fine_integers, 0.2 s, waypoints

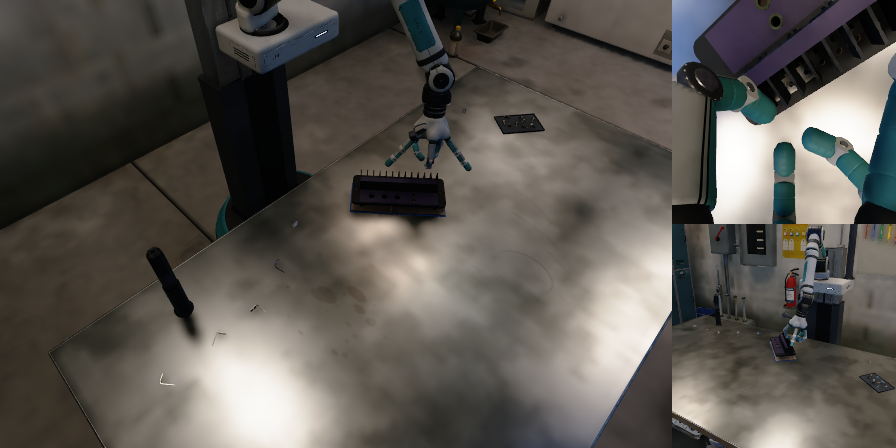R 632 96 100, 16 -20 -97, -62 74 -26, 29, tips 0 -23 132, 112 -36 130, 13 18 132, -13 18 132, -112 -36 130. Base. Camera 1128 -772 973, -46 46 -76, 71 70 -1
63184,9612,9997,-10299,28587,-3802,2910,0,-2282,13180,11164,-3615,13038,1292,1840,13189,-1284,1829,13188,-11217,-3634,12987,0,0,0

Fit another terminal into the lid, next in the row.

63127,9784,10059,-10313,28634,-3558,3316,0,-2469,13274,11310,-3670,12906,1415,2029,13302,-1392,2015,13301,-11323,-3657,12926,-18,13,4
